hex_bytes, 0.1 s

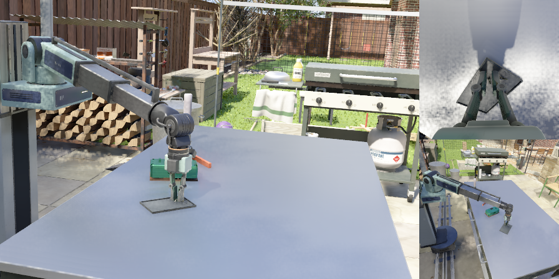R -74 537 1503, 1 100 -1, 92 -1 -39, 11. Base. Camera 555, 1 23 97, 100 -5 0

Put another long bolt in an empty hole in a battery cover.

8127FE7F3800802788E2A800800800
